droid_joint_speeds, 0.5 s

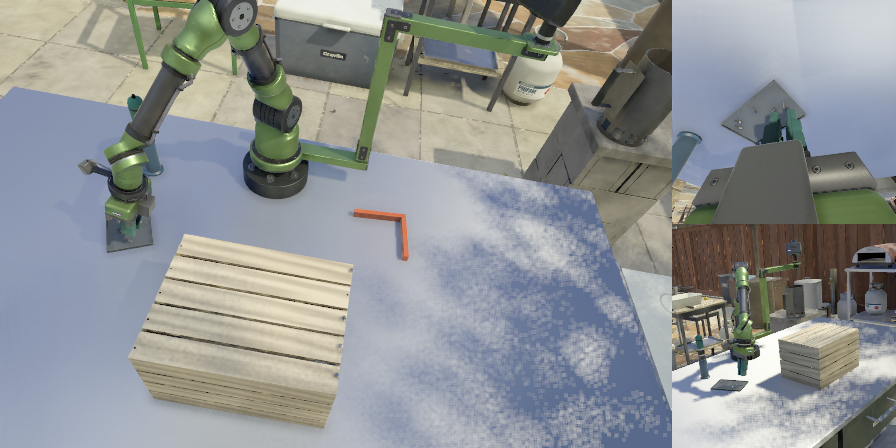R joints 23 21 -15 119 -18 39 -127, 288 -252 63, -1 -21 -98, 100 -5 0, 11. Camera 820 168 840, -64 1 -77, -13 98 12

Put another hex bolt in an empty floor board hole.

[0.10, 0.12, 0.02, -0.05, 0.06, -0.10, -0.06, 0.88]
